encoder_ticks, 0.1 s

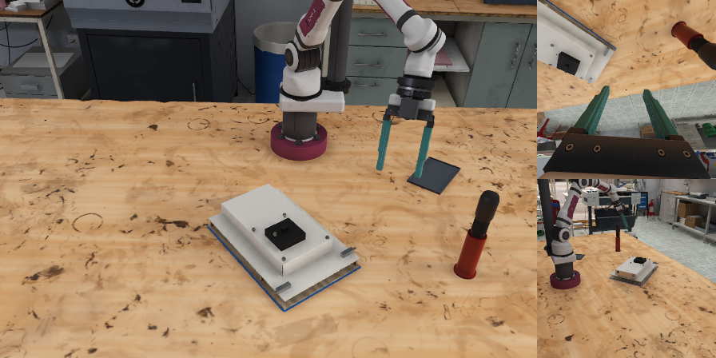R joints -28 27 82 -38 65 42, 479 180 260, 39 -11 -91, 37 93 4, 62. Camera 1276 -46 815, -80 -3 -60, -4 100 0
1726,2353,2980,1619,2788,2524,62

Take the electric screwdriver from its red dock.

1660,2372,2942,1589,2788,2535,62
